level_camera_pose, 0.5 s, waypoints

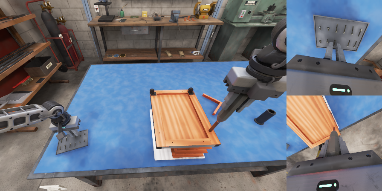R 275 272 224, -1 100 1, 98 1 -22, 29. L -369 575 287, 0 100 0, -98 0 -20, 12. Base. Head 0 45. Camera 1362, 0 71 71, 100 0 0
R569568306499600501598501478029 L408644322500600500402500480012 B500500500 E500500

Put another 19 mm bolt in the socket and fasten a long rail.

R569569306500600501598501478000 L408647322
